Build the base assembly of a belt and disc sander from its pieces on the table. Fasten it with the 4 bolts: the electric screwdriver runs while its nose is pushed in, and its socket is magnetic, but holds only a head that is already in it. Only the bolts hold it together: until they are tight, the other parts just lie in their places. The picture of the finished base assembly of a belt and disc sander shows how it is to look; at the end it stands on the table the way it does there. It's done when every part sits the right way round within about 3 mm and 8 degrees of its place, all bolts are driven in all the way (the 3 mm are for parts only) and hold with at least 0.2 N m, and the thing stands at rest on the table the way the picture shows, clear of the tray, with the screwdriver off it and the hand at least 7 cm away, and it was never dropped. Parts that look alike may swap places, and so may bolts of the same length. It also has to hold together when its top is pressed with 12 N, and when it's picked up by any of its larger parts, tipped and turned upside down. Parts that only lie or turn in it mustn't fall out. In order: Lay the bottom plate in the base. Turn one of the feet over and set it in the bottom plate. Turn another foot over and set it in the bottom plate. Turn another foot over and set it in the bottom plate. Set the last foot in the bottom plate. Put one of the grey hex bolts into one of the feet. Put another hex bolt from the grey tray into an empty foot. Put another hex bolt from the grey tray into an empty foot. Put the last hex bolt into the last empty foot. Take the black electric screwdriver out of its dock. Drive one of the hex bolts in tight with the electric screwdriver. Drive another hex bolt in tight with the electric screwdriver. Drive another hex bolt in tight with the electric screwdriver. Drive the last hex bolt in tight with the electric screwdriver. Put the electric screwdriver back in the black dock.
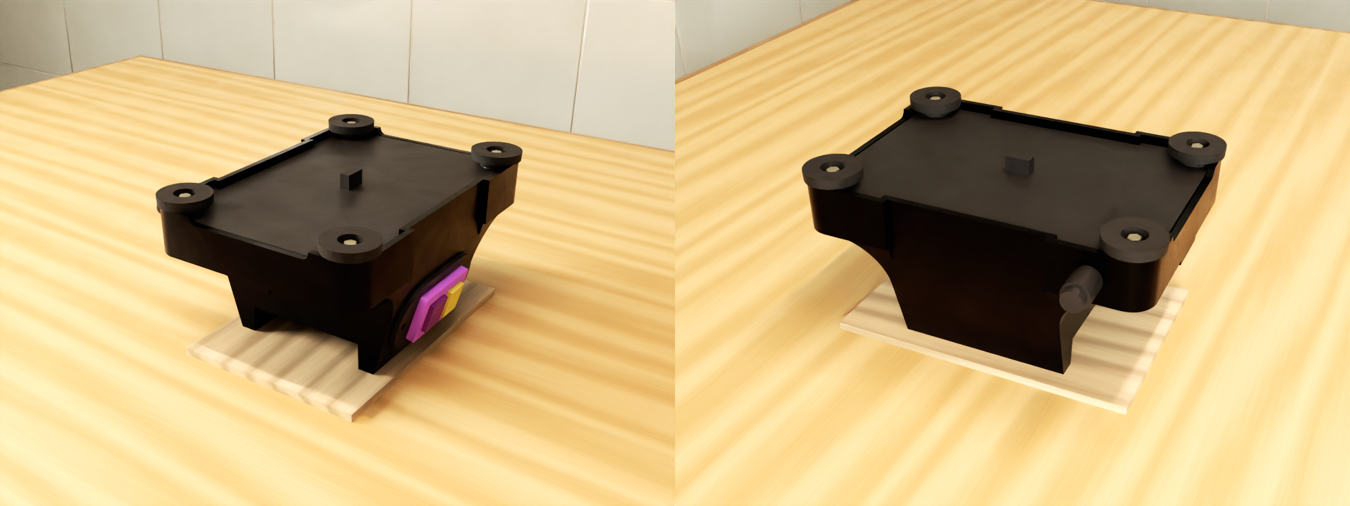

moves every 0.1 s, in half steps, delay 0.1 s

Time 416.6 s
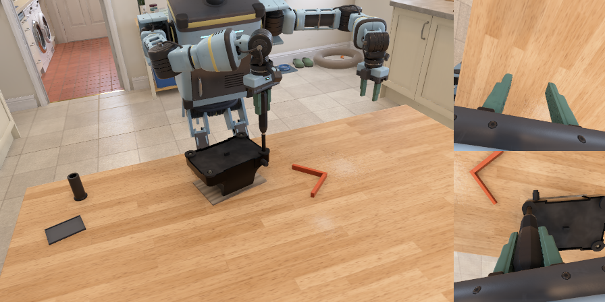C531 R520623506500600500423500436029e447581525 L630648570501600500546500411051e627588647

hold
hold
hold
R499508502
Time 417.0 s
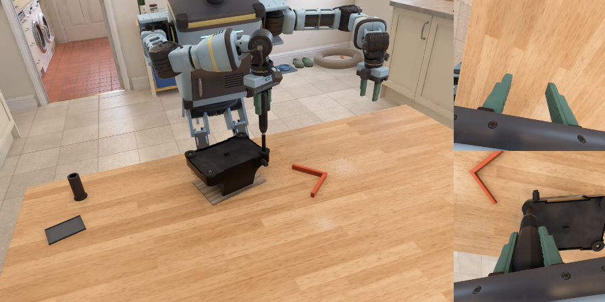C531 R521623506500600501423500436029e447581525 L630648570501600500546500411051e627588647

hold
R501510503
R501510503
hold
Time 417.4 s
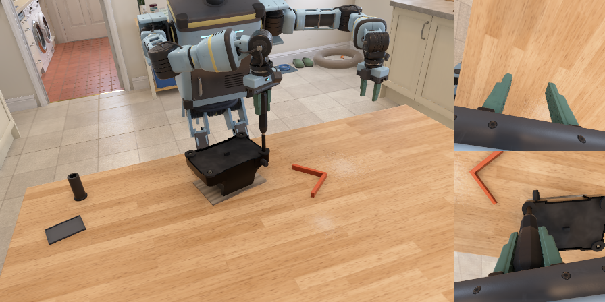C531 R521624506500600500423500436029e447581525 L630648570501600500546500411051e627588647

hold
hold
R499510502
hold
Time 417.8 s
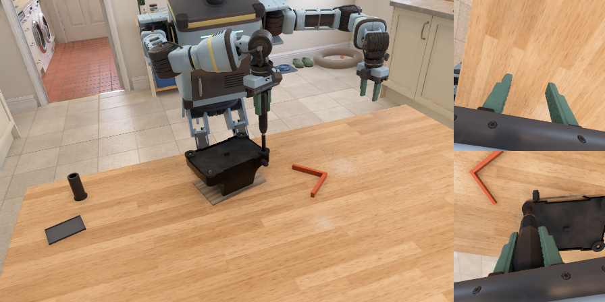C531 R521624506500600500423500436029e447582525 L630648570501600500546500411051e627588647

hold
hold
R501510503
hold
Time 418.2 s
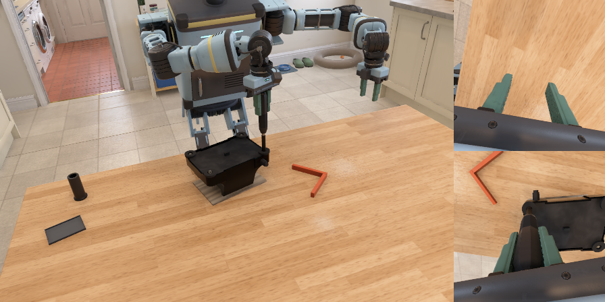C531 R520624506500600500423500436029e447582525 L630648570501600500546500411051e627588647

hold
hold
hold
R499510502
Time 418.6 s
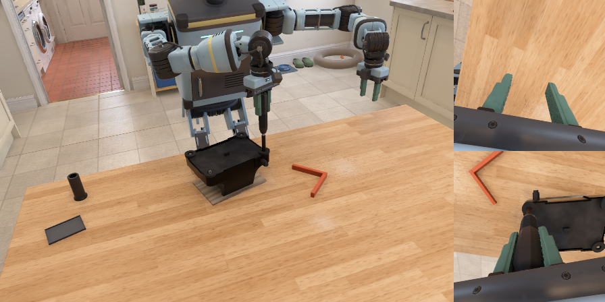C531 R521624506500600500423500436029e447582525 L630648570501600500546500411051e627588647

hold
hold
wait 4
Re525590513
hold
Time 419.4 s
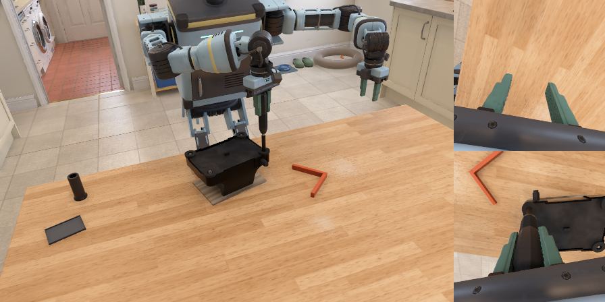C531 R520624506500600500423500436029e447582525 L630648570501600500546500411051e627588647

hold
hold
hold
hold
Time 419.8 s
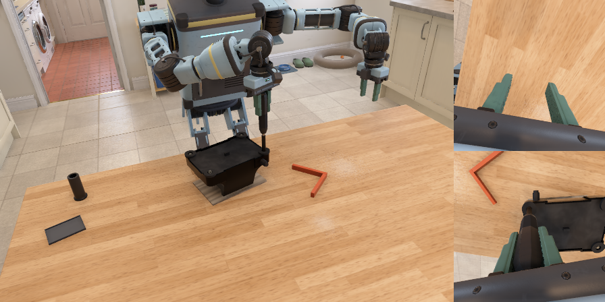C531 R520624506500600500423500436029e450593526 L630648570501600500546500411051e627588647

hold
hold
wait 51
R499500502
R499486502e497478495
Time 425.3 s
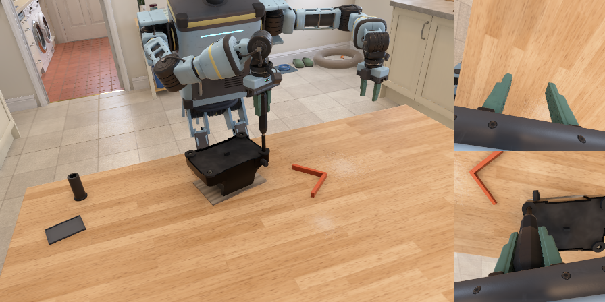C531 R520624506500600500423500436029e450593526 L630648570501600500546500411051e627588647

R491472497502494501500e486456491
R475454487502484501500e474442489
R450452473501476503500e455436489
R427474459500468500500e431448485
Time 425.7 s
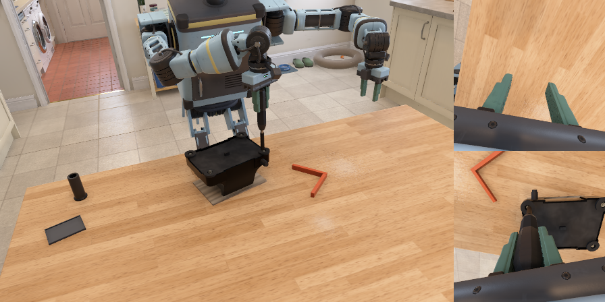C531 R518619505500600501427501432029e447585525 L630648570501600500546500411051e627588647

R413488450500464500500
R412492447500464500500
R413492450502464501500e435496493
R415492451500464500500
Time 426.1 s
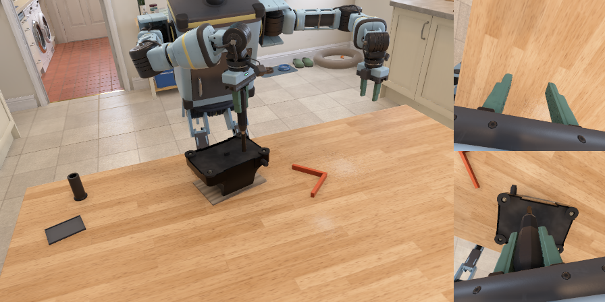C531 R501615495500600501446501416029e432579522 L630648570501600500546500411051e627588647

R419494452500464500500
R422496457500466500500
R430504462500472500500
R443508468500476500500
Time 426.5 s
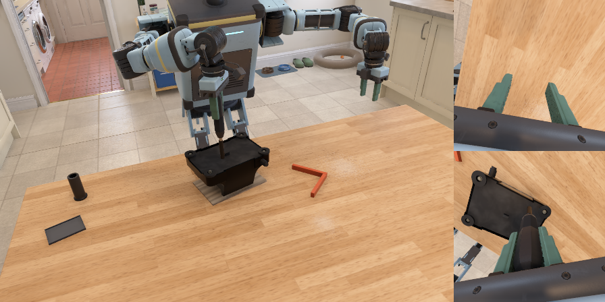C531 R484614484500600501470501405029e419579522 L630648570501600500546500411051e627589647

R465514478499484502500e480500504
R485520489
R497516497500498500500
hold
